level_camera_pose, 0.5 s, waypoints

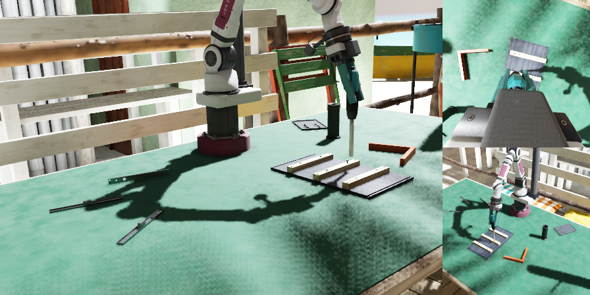R 324 198 1143, 25 94 -24, -68 -1 -73, 27. Camera 396, -1 26 96, 100 5 0
R581550536525594476432499427027

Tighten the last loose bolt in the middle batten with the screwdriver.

R580550536525594477432500427000
